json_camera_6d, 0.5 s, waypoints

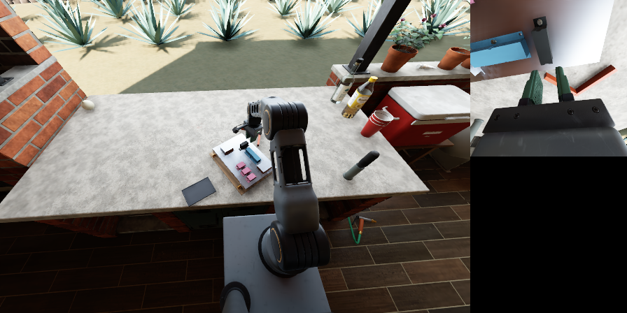R 89 -105 880, -3 61 80, -58 -66 48, 26. Base. Head -4 54. Camera 742, 0 -59 -81
{"arm": {"position": [0.089, -0.105, 0.880], "rotation": [-0.817, 0.442, -0.371, -0.576, -0.662, 0.479], "gripper": 0.026}, "base": [0.000, 0.000, 0.000], "head": [-0.069, 0.943]}

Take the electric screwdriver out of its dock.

{"arm": {"position": [0.089, -0.120, 0.860], "rotation": [-0.816, 0.443, -0.371, -0.577, -0.660, 0.481], "gripper": 0.026}, "base": [0.000, 0.000, 0.000], "head": [-0.071, 0.943]}
